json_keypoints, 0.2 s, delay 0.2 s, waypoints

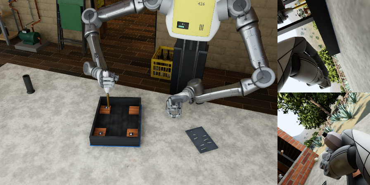R 559 -266 229, -8 100 4, 100 8 4, 0, tips 23 66 114, 22 44 69, 6 44 69, -10 40 64. L 573 20 75, 95 18 -25, -20 98 -8, 0, tips 19 -47 122, 20 -55 124, 7 -47 73, -11 -45 64. Base. Camera 1455 127 863, -77 -25 -59, -32 95 0
{"right": {"points": [568.6, -385.4, 224.8, 549.3, -266.6, 228.6, 569.2, -265.1, 229.5], "thumb": [22.8, 65.5, 114.1], "index": [22.1, 44.5, 69.3], "middle": [5.9, 43.6, 69.2], "ring": [-10.4, 39.9, 64.1]}, "left": {"points": [459.3, -1.3, 105.1, 571.4, 29.6, 73.8, 575.4, 10.1, 75.4], "thumb": [19.0, -46.5, 122.1], "index": [20.0, -54.9, 123.7], "middle": [7.3, -47.4, 72.6], "ring": [-10.9, -45.3, 64.2]}, "base": [0.0, 0.0, 0.000]}

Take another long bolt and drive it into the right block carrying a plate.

{"right": {"points": [569.1, -385.8, 223.9, 549.7, -267.0, 227.2, 569.7, -265.5, 228.0], "thumb": [24.0, 68.9, 111.1], "index": [22.2, 51.3, 62.4], "middle": [5.5, 48.6, 65.2], "ring": [-10.9, 47.6, 57.8]}, "left": {"points": [459.5, -0.7, 104.8, 571.5, 30.3, 73.4, 575.7, 10.4, 75.1], "thumb": [21.0, -61.5, 115.1], "index": [22.9, -40.9, 114.7], "middle": [7.3, -47.4, 72.5], "ring": [-10.9, -44.7, 64.5]}, "base": [0.0, 0.8, 0.000]}
